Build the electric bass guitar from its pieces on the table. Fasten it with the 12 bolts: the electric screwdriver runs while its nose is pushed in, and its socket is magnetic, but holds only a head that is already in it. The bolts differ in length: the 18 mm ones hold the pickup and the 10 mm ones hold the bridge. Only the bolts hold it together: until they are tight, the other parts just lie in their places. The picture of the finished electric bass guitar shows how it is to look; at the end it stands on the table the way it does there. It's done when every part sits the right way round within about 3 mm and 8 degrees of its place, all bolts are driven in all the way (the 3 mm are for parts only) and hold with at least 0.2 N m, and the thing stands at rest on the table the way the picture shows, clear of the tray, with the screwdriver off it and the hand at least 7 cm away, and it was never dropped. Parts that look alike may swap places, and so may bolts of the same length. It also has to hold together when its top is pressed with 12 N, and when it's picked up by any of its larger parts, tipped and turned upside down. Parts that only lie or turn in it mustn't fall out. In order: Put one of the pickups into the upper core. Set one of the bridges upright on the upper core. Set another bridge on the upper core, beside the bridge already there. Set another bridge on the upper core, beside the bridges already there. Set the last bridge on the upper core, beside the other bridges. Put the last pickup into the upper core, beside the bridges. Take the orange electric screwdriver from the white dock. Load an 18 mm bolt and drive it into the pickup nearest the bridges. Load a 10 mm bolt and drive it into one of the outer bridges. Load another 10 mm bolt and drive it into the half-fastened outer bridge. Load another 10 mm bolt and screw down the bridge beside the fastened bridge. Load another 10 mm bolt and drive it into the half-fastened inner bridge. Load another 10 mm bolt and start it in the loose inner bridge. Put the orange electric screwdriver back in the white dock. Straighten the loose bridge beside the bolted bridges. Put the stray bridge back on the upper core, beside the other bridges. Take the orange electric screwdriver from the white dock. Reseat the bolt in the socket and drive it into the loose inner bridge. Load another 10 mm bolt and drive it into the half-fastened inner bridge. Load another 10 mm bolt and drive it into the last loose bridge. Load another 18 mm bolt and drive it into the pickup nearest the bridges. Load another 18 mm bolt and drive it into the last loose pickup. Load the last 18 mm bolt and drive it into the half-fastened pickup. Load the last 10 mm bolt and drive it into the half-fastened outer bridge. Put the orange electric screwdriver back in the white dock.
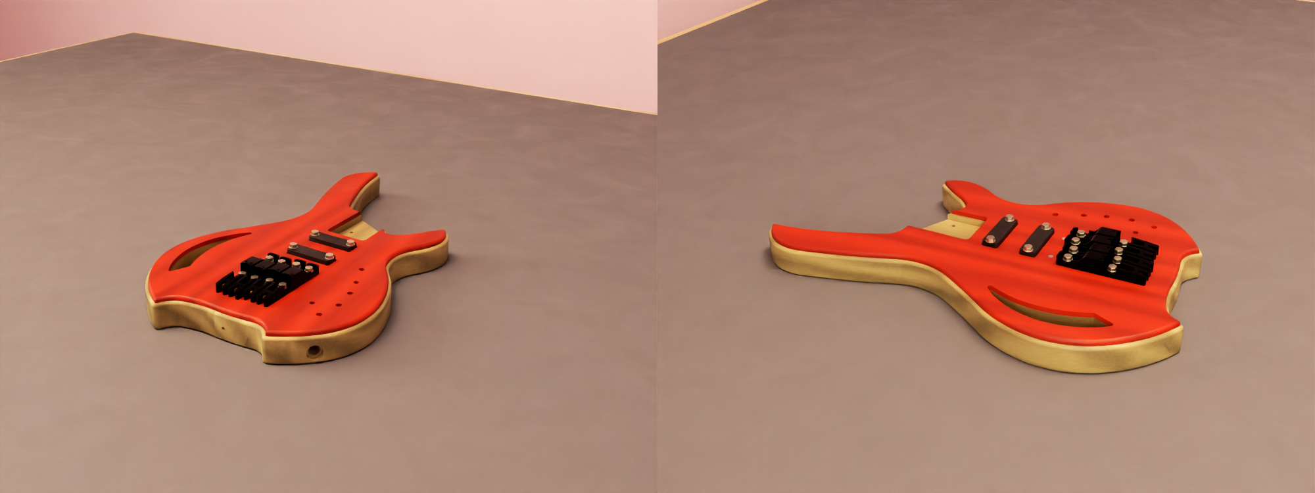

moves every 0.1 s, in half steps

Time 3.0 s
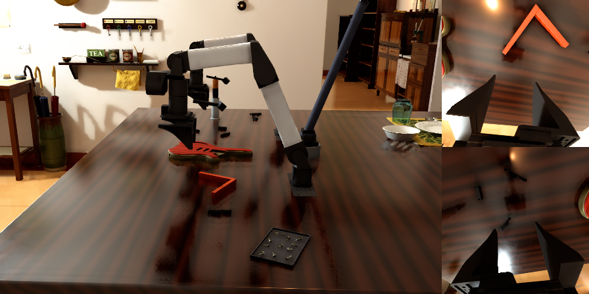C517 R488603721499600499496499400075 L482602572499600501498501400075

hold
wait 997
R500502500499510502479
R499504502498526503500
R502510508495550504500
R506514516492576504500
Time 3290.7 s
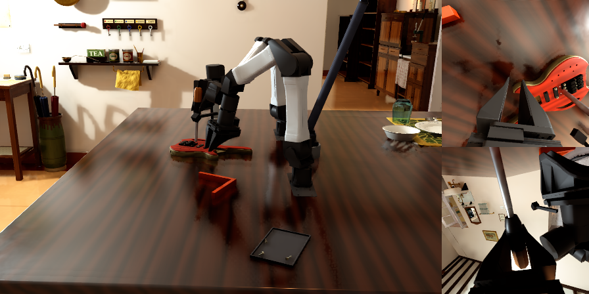C517 R479588642464505407593508464027 L493620616483598509449483584024

hold
R498480499497498508500
hold
R498480499
hold
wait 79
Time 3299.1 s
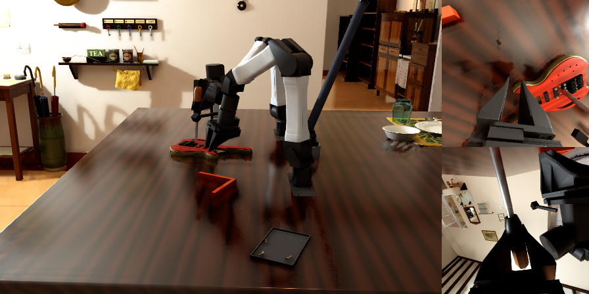C517 R479588642464505407593508465027 L493620616483598509449483584024

L504502498500500500504
L504500483498494499500
L506500463498486499500
L506496431499474497500
L509496399498462496500
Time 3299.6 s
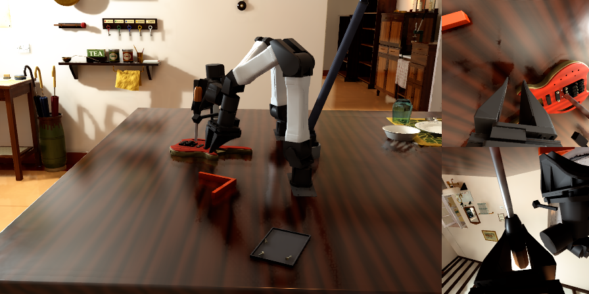C517 R479588642464505407593508465027 L493620613482598508445483582028

L512496377497454493500
L517498366498450492500
L521498364498450492500
L526500365501450491500
L529502364502452490500
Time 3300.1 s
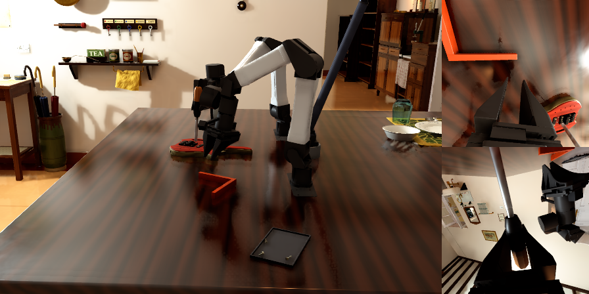C517 R479588642464505407593508465027 L494619588483598502423485562028

L531504364502454490500
L534506363504456491500
L537508365503458492500
L537508365503460492500
L536508367502462490500
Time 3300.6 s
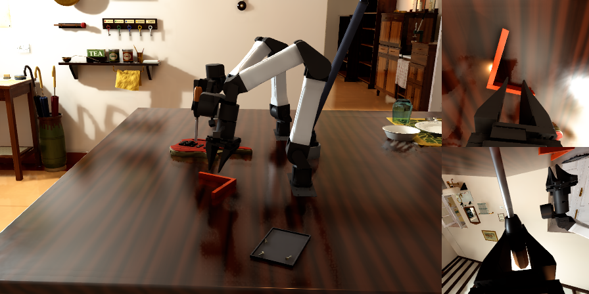C517 R479588642464505407593508465027 L500619561486599498406487533028

L535508366504462491500
L536508367504462491500
L536506371505462493500
L536506371505462493500
L536504374506460495500
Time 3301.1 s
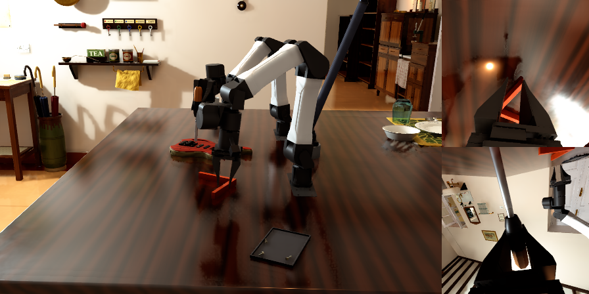C517 R479588642464505407593508465027 L507620531492600496400492499028

L537506373506460495500
L544506373506460495500
L552506373506458495500
L557504376506458495500
L560502378508456496500
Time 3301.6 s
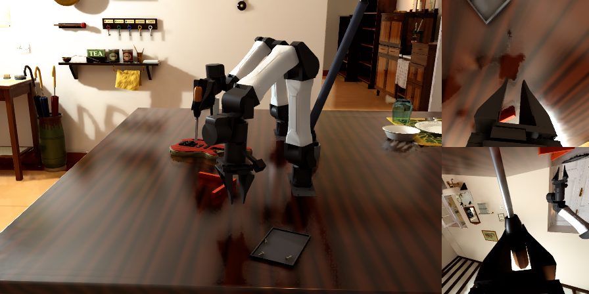C517 R479588642464505407593508465027 L516621505495600496405494469028

L562502382508454496500
L565502385511454495500
L567504389511452495500
L571504391511450495500
L573506395512450496500
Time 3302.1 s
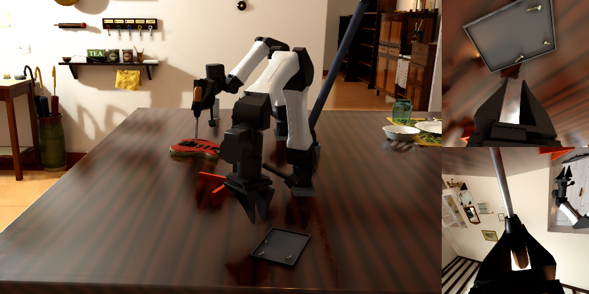C517 R479588642464505407593508465027 L528621480498600498419497442028

L572506396512448496500
L570508402512452496500
L564512411509456497500
L553520430506464499500
L538526449504474501500
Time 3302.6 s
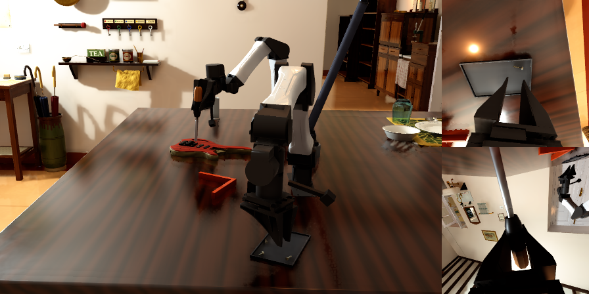C517 R479588642464505407593508465027 L539622459498600499437498422028

L522528472502484501500
L509524487
L502518497
hold
hold
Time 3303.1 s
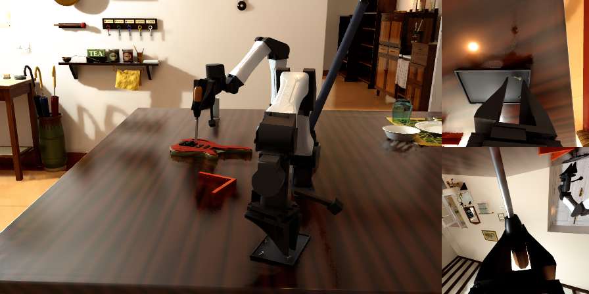C517 R479588642464505407593508465027 L541625456499600500441499419028

hold
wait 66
L496506499
L491508499
L488512499
L490516500
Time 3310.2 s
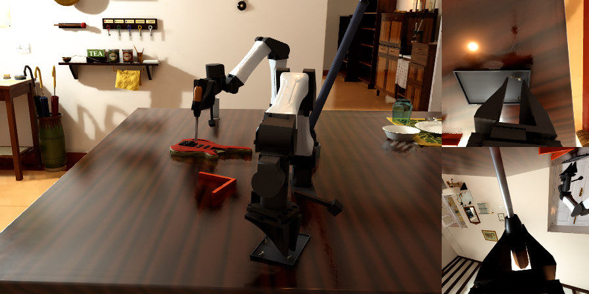C517 R479588642464505407593508465027 L541626456499600500441499419028

L492516502
L495516504
hold
hold
hold
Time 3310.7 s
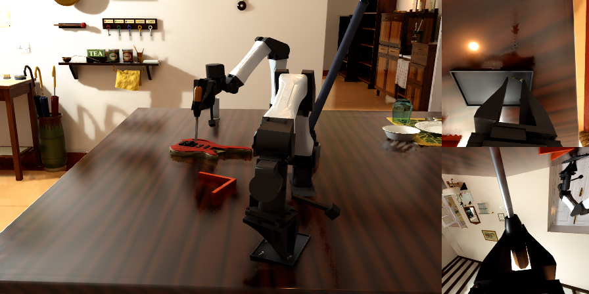C517 R479588642464505407593508465027 L540628457499600500441499419028

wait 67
L501502496
L503504492
L504506491
L504508491
L503512492
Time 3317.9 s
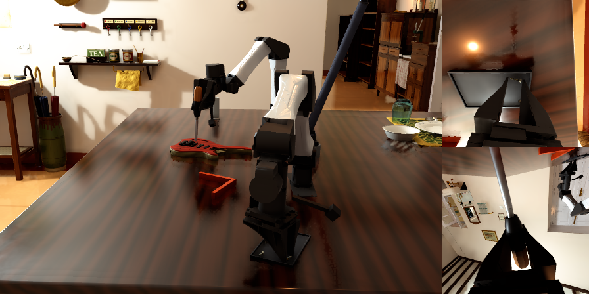C517 R479588642464505407593508465027 L541629456498600500442499419028

L502512494
L501512496
L501512496
L501512496
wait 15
L501510496
L499504497
L499502497
hold
L501502498499500502497
L501502498499500502508
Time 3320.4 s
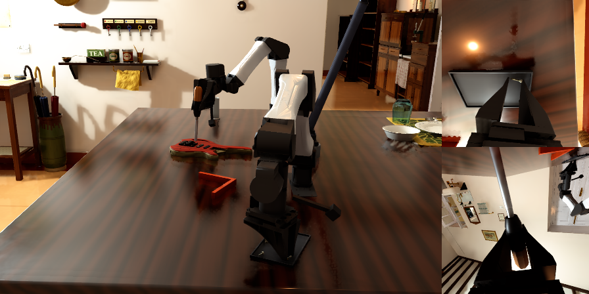C517 R479588642464505407593508465027 L541629457498600500442499419025

L499502497499502502497
hold
hold
L499502494499502502497
hold
